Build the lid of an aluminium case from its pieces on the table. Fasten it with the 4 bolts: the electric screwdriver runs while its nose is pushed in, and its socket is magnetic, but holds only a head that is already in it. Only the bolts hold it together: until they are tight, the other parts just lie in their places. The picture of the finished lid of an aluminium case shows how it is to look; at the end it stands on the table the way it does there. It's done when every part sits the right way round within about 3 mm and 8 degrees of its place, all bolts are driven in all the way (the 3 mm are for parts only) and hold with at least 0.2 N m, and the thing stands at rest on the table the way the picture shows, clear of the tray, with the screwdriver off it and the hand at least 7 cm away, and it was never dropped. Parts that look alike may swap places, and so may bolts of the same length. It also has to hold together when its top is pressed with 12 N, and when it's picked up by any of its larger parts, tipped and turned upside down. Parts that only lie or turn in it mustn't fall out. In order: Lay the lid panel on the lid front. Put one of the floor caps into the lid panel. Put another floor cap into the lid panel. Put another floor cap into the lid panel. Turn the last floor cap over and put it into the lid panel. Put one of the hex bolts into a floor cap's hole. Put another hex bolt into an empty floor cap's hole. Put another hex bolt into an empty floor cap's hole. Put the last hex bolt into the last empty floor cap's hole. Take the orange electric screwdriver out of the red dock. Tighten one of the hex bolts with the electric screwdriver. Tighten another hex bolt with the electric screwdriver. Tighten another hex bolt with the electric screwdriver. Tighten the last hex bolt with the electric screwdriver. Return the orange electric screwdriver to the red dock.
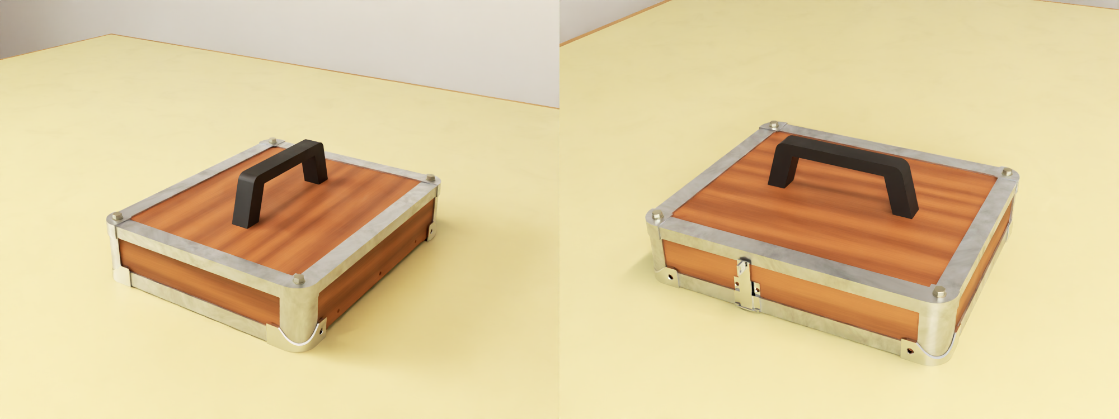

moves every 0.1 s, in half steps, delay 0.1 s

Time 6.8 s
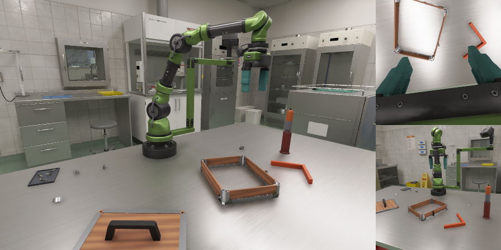C515 R560513437500600500579500562094e492468472

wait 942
R500500500500500500460
R498492498500500500460
R493484493500498500460
R478480477500494500500
R461482460500488500468
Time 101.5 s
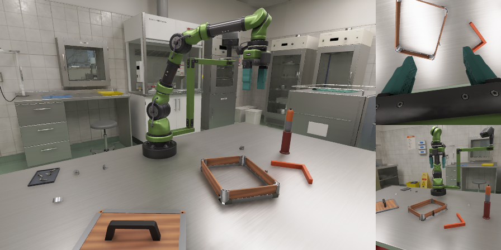C515 R558510435500600500577500563064e491468472

R444492444500484500500
R432502434500482500500
R428510431500480500500
R426514431500480500500
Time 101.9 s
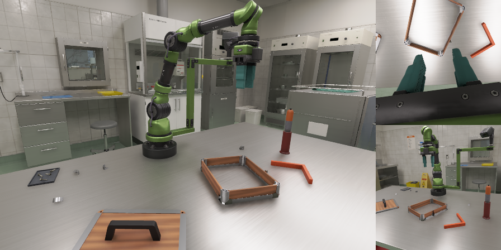C515 R545510421501600500568499573046e485466470

R428520433500480502500
R430524433500480502500
R430528433498480500500
R432530432498480500500
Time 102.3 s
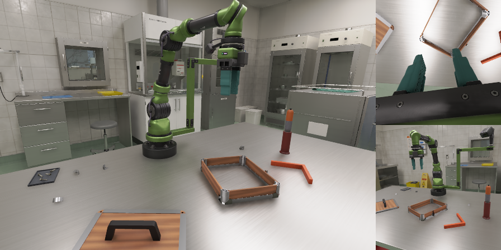C515 R529515406500600500556500583046e481466468

R432532434500480500500
R432534434500480500500
R432536432500482500500
R432538432500482502500
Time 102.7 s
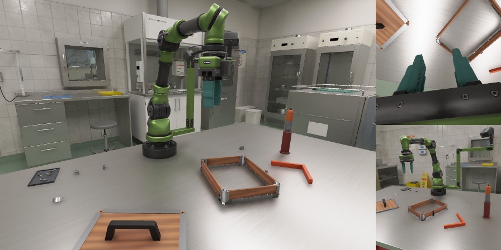C515 R514523391501600500543499590046e480467462

R433540436498480500500
R433542438498482500500
R435544438500482500500
R435546436500482500500
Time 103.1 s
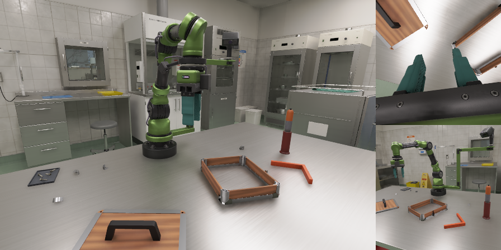C515 R501531379500600500532500595046e479470455

R437550438498482500500
R439552439498482500500
R441554441500484500500
R441558441500484500500
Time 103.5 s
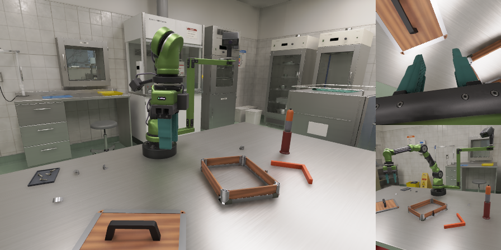C515 R486543364500600501517499599046e476477441

R444564444498484500500
R447570448498486500500
R452578455498488500500
R457582461498488500500
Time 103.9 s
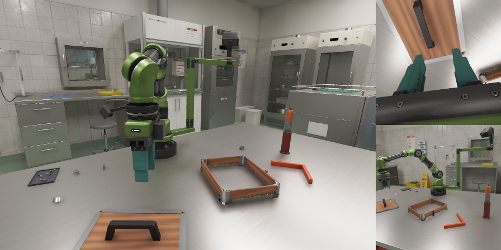C515 R474559353500600500506500600046e472487429

R469578471498490500500
R481572481500494500500
R492556489
R497536494
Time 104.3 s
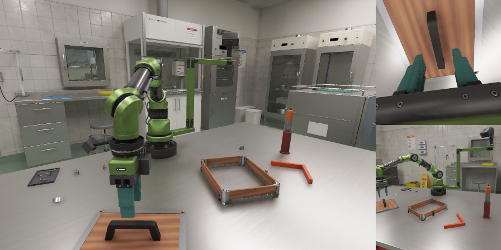C515 R469574348500600500500500600046e470495423

R500516500
R500504500
hold
R500500500
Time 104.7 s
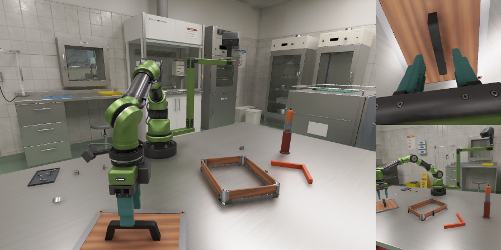C515 R469576348500600500501500600046e470495422

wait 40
R500508500
R500516502
R502526502
R500530500
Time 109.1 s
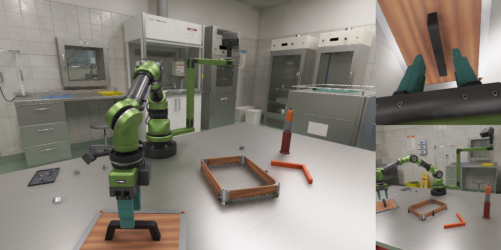C515 R469579348500600500501500600046e470496422

R500530500
R500528500
R500522500
R500514500
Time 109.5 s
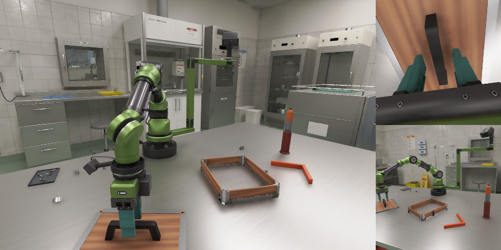C515 R469585348500600500501500600046e470498420

R500510500
R500506500500500500460
R500502500500500500460
R500500500500500500460
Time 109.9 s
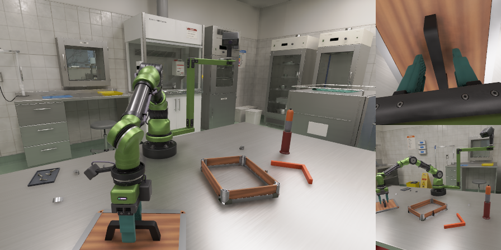C515 R469587348500600500501500600044e470499420

R500500500500500500463
hold
R500500500
hold
